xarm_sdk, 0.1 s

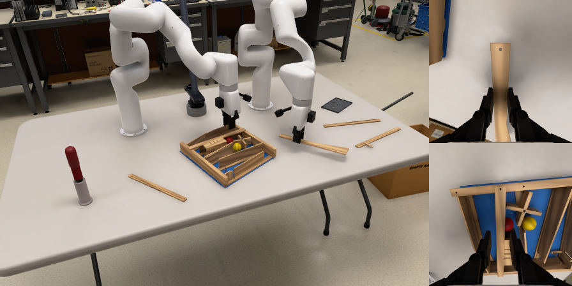R 345 46 114, 0 1 -100, 98 21 0, 31. L 486 298 64, 0 0 -100, -62 79 0, 23. Camera 1566 -414 833, -81 26 -53, 33 94 -4
right.set_servo_cartesian([345.4, 46.1, 114.2, 180.0, -0.3, 101.9])
right.set_gripper_position(296)
left.set_servo_cartesian([485.9, 298.2, 64.3, 179.9, 0.1, -141.8])
left.set_gripper_position(221)

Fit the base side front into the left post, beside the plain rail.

right.set_servo_cartesian([345.4, 46.1, 115.2, 180.0, -0.4, 101.9])
left.set_servo_cartesian([485.4, 297.3, 64.8, 179.9, 0.2, -141.0])
left.set_gripper_position(105)
